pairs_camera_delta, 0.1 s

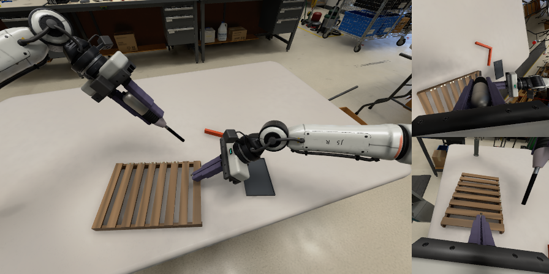R -27 121 517, -71 48 51, -2 -74 67, 2. L -150 -60 479, 57 56 60, 82 -37 -43, 36. Base. Head 1 48. Camera 542, 0 -67 -74

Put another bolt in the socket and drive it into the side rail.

R: position x=+2 y=-35 z=+30 rotation rx=+0.5 ry=-4.2 rz=+5.1 grip=-2 | L: position x=+12 y=-5 z=-1 rotation rx=+0.1 ry=+0.9 rz=-0.7 grip=-10 | base forward=+0 left=+0 turn_left=+0.0
